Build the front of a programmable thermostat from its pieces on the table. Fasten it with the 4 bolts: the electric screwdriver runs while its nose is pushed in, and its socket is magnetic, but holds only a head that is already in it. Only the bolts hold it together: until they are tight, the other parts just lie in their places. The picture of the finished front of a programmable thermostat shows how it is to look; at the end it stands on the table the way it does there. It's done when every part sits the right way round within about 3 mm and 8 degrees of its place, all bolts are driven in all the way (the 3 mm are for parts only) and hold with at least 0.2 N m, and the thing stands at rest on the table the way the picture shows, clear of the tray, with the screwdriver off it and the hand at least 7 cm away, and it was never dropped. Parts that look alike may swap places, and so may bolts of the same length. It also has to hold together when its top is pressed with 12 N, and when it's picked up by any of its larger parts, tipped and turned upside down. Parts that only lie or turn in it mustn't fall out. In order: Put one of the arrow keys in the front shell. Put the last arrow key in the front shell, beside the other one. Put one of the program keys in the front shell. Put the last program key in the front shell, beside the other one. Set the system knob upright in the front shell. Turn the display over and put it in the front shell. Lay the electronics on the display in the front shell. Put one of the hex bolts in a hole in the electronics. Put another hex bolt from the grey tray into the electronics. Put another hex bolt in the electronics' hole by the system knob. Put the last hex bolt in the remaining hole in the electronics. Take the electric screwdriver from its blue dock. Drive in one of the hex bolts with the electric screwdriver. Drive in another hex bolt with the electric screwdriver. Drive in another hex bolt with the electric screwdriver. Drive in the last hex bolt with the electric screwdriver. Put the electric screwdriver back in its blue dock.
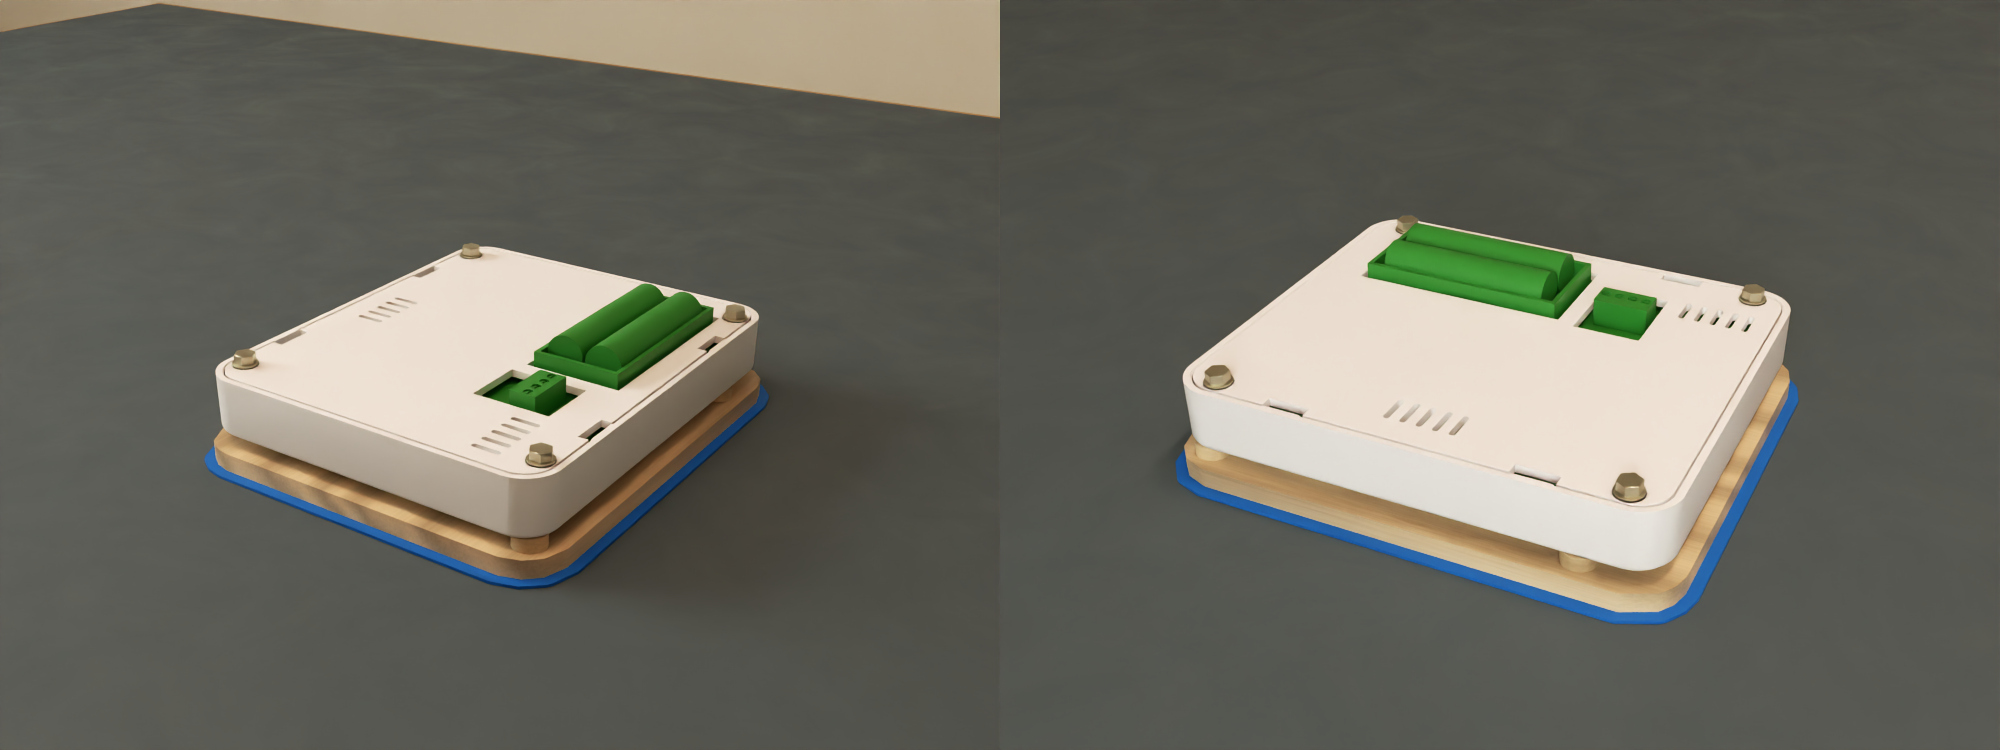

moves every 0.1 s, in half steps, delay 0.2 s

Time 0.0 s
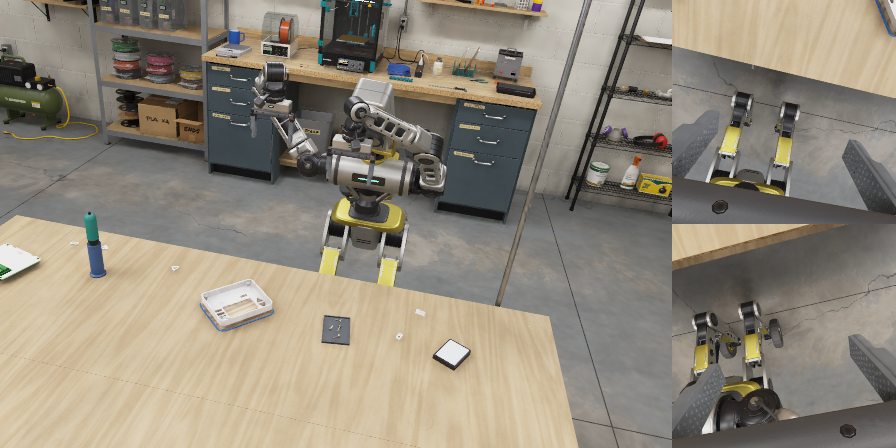C529 R465667672500600500402500518110e452646734 L527674622500600500402500518110e586652647

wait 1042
R500496500 L500496500
R500486500e500486500 L500486500e500486500
R500472500e500470500 L500470500e502470499
R500458500e498456501 L500458500e502456499
R500450500e498448501 L500450500e502448499
R500442500e498440501 L500442500e502438499
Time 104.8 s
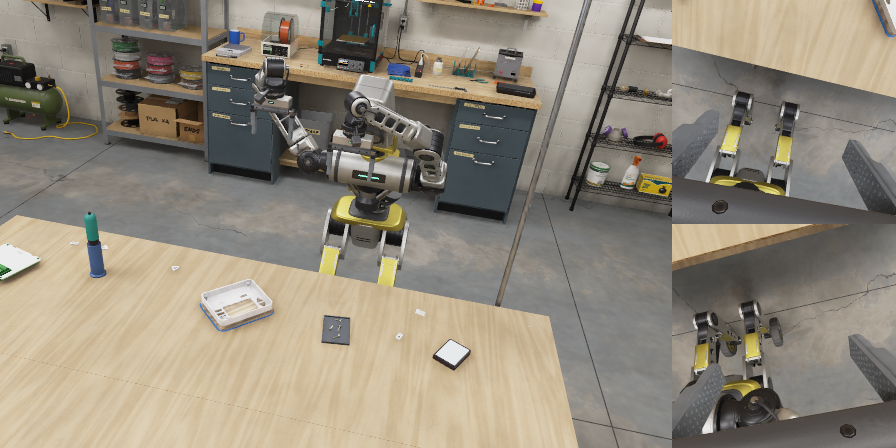C529 R465660672500600500402500518110e452641734 L527667622500600500402500518110e586647647

R500434500e498430501 L500434500e503432497
R500430500e494424502 L500430500e503424492
R500430500e488420503 L498430501e507418486
R501432502e479418502 L497432499e510416481
R501436502e470420501 L497436499e512416476
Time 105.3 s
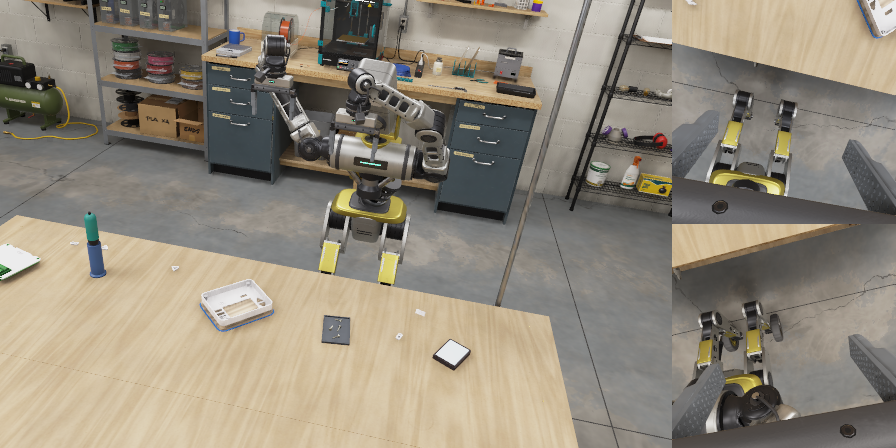C529 R465642672500600498402501518110e456626734 L528649622498600499402498518110e585632650

R499444503e461424501 L497444497e515420468
R498454501e456432498 L495454498e515430464
R500466500e454444497 L495468498e517440463
R500480500e456460498 L497482499e516456465
Re466474501 Le514470471
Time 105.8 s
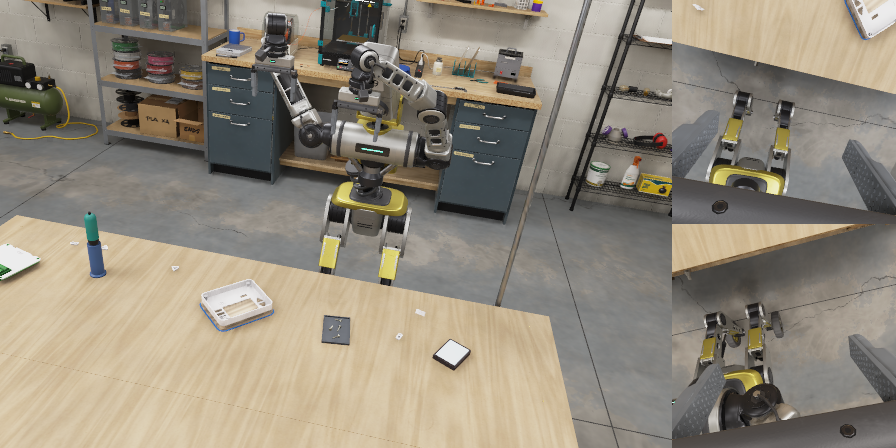C529 R465631672500600498402501518110e456613734 L527638622498600499402498518110e585619650

hold
hold
R501500502
hold
hold
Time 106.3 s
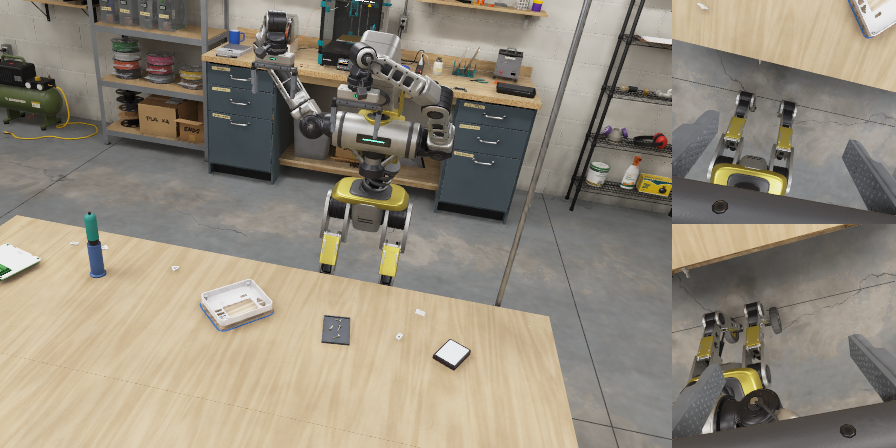C529 R465630672500600500402500518110e452610734 L527638622500600500402500518110e587616647

B496500500
B485500500
B471500500
L500496506 B462500500
B464500500
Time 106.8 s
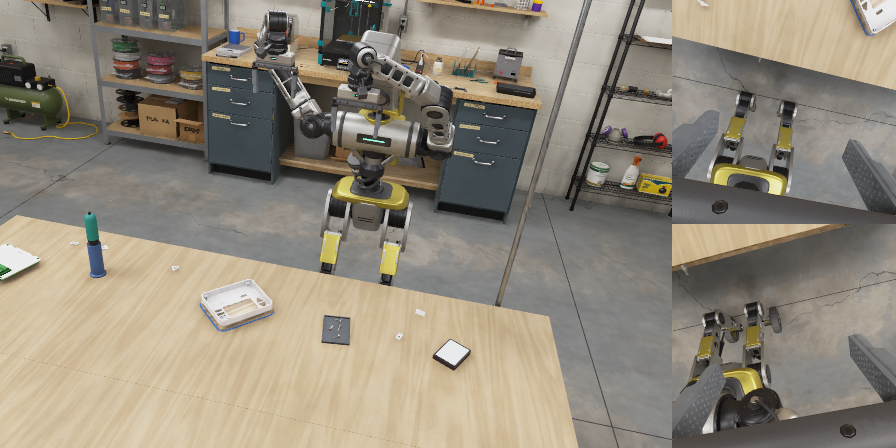C529 R466630677500600500402500518110e453610740 L528638627500600500402500518110e587616653

B477500500
R498502494 B492500498
R494502496502502499500 L495504493 B501500490
R493500509500504500500e504498516 L485502500500504500500 B502500479
R489500526500508500500e512496530 L474498511500508500500 B501500468
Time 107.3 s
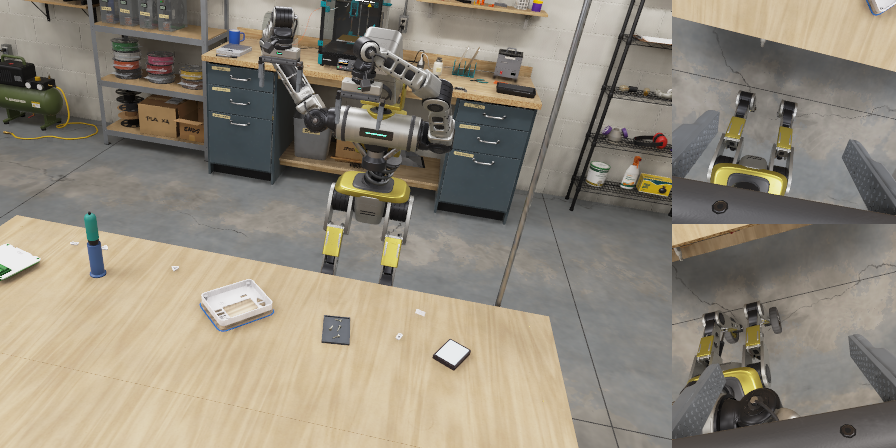C529 R467630689500600500402500520110e455610752 L529638638500600500402500519110e588616663

R488500533500508500500e518498534 L469498515500510500500 B500500458
R487500531500508500500e520500533 L468500513500510500500e465500521 B500500449
R488498529500510500500e521500530 L470502512500510500500 B500500440
R492498529500510500500e523500525 L474498515500508500500 B500500433
R496500528500508500500e522500521 L478500515500508500500e474500526 B500500427
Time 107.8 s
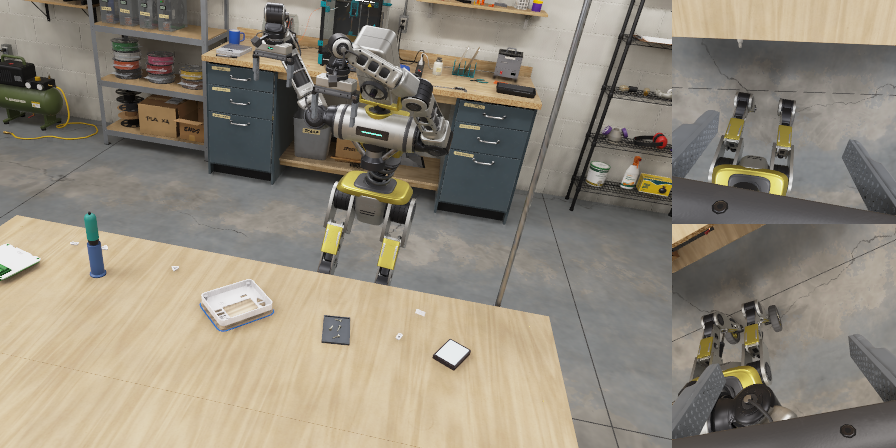C529 R458630715500600500411500546110e464610775 L503637649500600500411500546110e569616663

R496500523500506500500e520500518 L481500512500506500500 B500500423
R499498518500504500500 L485498510498504501500 B500500421
R501500513e513498506 L490500508498504501500 B499500420
R500500506501502502500 L496500506 B499500420
R502498504 B500500421
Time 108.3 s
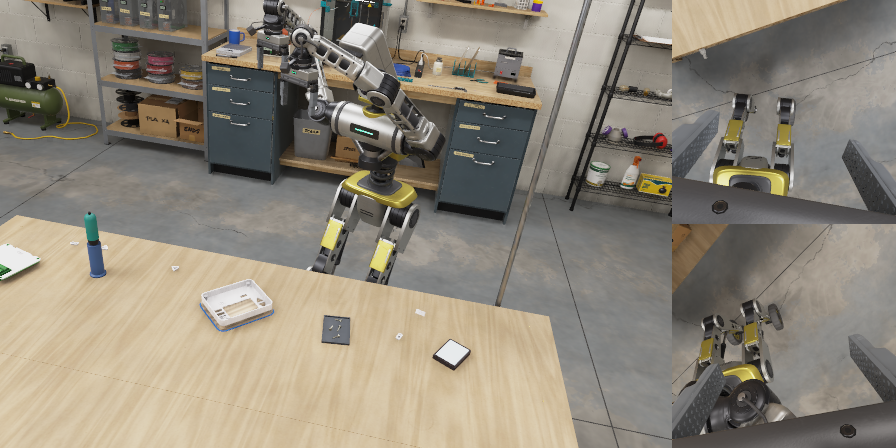C529 R457630749500600499431501572110e485610803 L478638672500600499431500573110e544617669

R499498498 L502500499 B501500424
R497500493502498499500 L501500493502498499500 B500500430
R497500486500496500500e485500495 L506500487502496499500 B500500437
R495500483500494500500 L510500483500494500500 B500500444
R492500480500494500500e472500496 L511500480500494500500 B500500452
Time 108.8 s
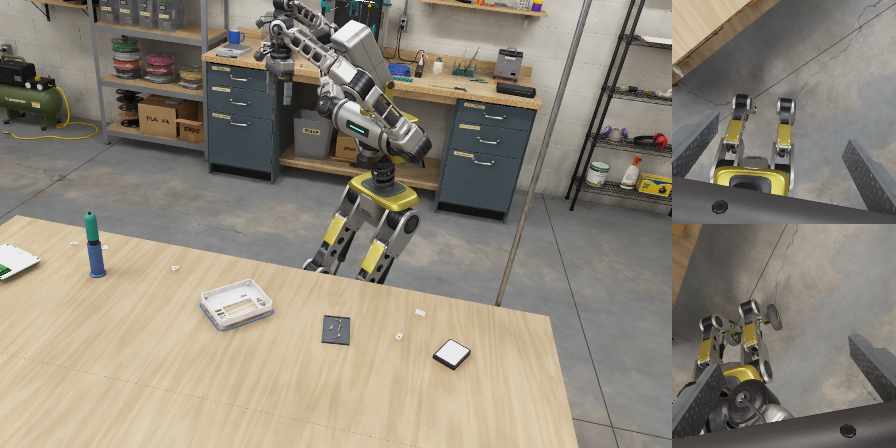C529 R462630772499600500449500586110e505610819 L465637691500600500450500586110e526617674

R490500476500494500500e468502496 L510500477500492500500 B500500462
R489500474500492500500e464502495 L511500474500492500500e508500462 B500500473
R487500468500490500500e464500491 L513500469500492500500 B500500484
R486500467500490500500e465498488 L512500465500490500500 B501500494
R487500468500492500500 L511500469500490500500 B508500500
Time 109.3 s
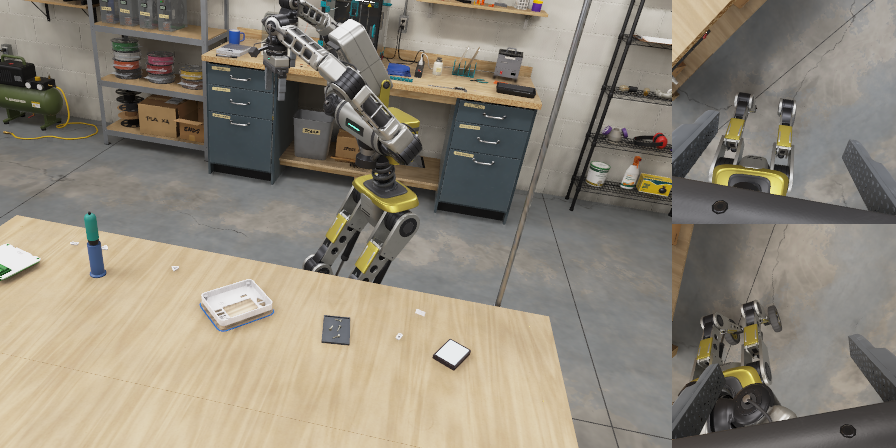C529 R465630777499600500454500589110e508610824 L463637697500600500455500589110e521616669

R488500477500494500500e477496490 L511498478500492500500 B519500501
R491502484499496498500 L505500485 B531500501
R493502492499498498500e484506502 L498504490e497506486 B541500500
B551500500
B558500500
